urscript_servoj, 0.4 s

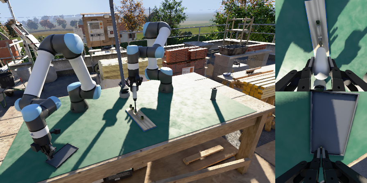R joints -31 21 114 135 90 12, 584 -579 44, 0 0 -100, 69 73 0, 2. L joints 41 3 106 110 90 41, 346 -8 223, 2 -2 -100, 0 -100 2, 32. Camera 1313 -317 676, -85 29 -43, 35 94 -5
servoj([-0.5439, 0.3678, 1.9824, 2.3529, 1.5703, 0.2135]) # right
rq_move(249) # right
servoj([0.7164, 0.0487, 1.8515, 1.9223, 1.5674, 0.7166]) # left
rq_move(161) # left

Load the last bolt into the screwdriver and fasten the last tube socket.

servoj([-0.5430, 0.3274, 1.9572, 2.2853, 1.5701, 0.2145]) # right
rq_move(254) # right
servoj([0.7165, 0.0477, 1.8503, 1.9208, 1.5676, 0.7167]) # left
rq_move(190) # left
